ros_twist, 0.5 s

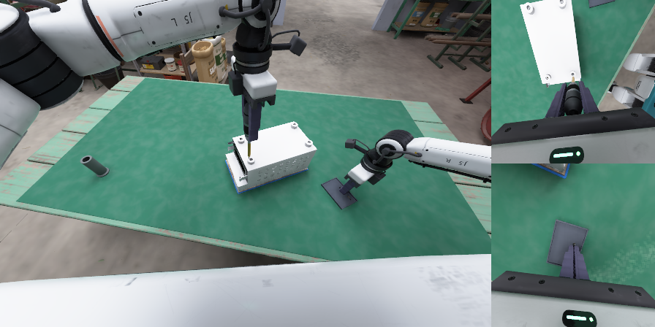R 408 -399 15, 0 0 -100, 50 -87 0, 2. L 473 -35 275, 0 -1 -100, -95 -30 0, 30. Base. Camera 143 -4 585, 58 -3 -81, -5 -100 0

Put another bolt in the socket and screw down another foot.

right_twist: {linear: {x: 0.000, y: 0.000, z: 0.000}, angular: {x: 0.00, y: 0.00, z: 0.00}}
right_gripper: {position: 0.000}
left_twist: {linear: {x: -0.005, y: 0.019, z: -0.012}, angular: {x: -0.21, y: -0.07, z: 0.00}}
left_gripper: {position: 0.000}
cmd_vel: {linear: {x: 0.000, y: 0.000}, angular: {z: 0.000}}
